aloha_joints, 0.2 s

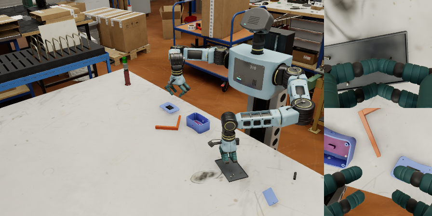R joints 89 59 -75 113 -84 103 -55, 431 -233 165, 0 1 -100, 34 -94 -1, 35, tips 19 -26 110, 19 26 110, -19 26 110, -19 -25 110. L joints 83 44 -90 86 -94 87 -81, 525 225 31, -3 2 -100, -55 -84 0, 0, tips 19 5 109, 19 -5 109, -19 -5 109, -19 5 109. Torso joints 579. Base. Camera 1341 861 929, -51 -70 -51, -79 61 -6
[1.456, 0.764, -1.572, 1.502, -1.643, 1.512, -1.408, 0.00, 0.019, 0.005, 0.109, 0.019, -0.005, 0.109, -0.019, -0.005, 0.109, -0.019, 0.005, 0.109, 1.559, 1.035, -1.304, 1.975, -1.475, 1.803, -0.969, 0.32, 0.019, -0.026, 0.110, 0.019, 0.026, 0.110, -0.019, 0.026, 0.110, -0.019, -0.025, 0.110, 0.579, 0.000, 0.000, 0.000]

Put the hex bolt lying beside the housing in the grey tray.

[1.456, 0.769, -1.571, 1.466, -1.646, 1.511, -1.396, 0.00, 0.019, -0.001, 0.103, 0.018, 0.003, 0.104, -0.019, 0.003, 0.102, -0.019, -0.004, 0.102, 1.559, 1.035, -1.304, 1.975, -1.474, 1.803, -0.969, 0.32, 0.019, -0.026, 0.111, 0.019, 0.026, 0.110, -0.019, 0.026, 0.109, -0.019, -0.026, 0.110, 0.579, 0.000, 0.000, 0.000]
